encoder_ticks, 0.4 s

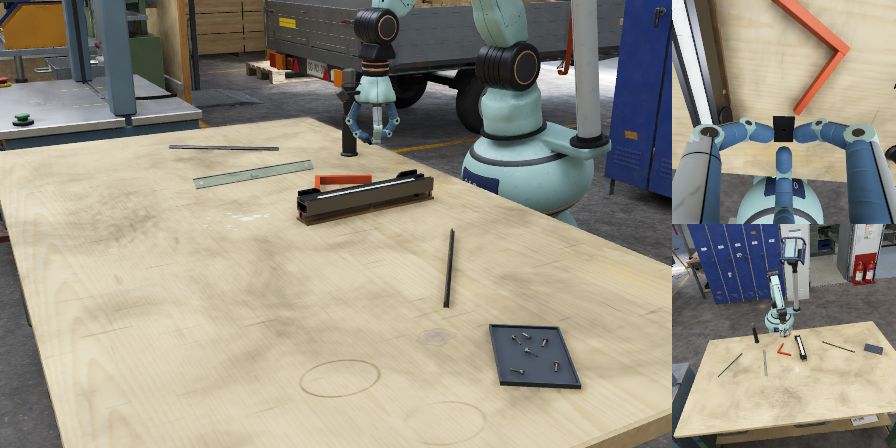R joints -7 6 120 -3 42 122, 370 45 105, 1 0 -100, -39 -92 0, 21, tips 0 -20 133, 17 10 133, -13 7 131. Torso joints 155. Base. Camera 1171 1424 489, -43 -84 -34, -89 46 -1
1967,2120,3415,2017,2529,3436,21,0,-20,133,17,10,133,-13,7,131,155,0,0,2048

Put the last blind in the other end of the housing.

1825,2109,3493,1978,2471,3619,5,0,-17,132,14,6,130,-13,7,131,155,0,0,2048
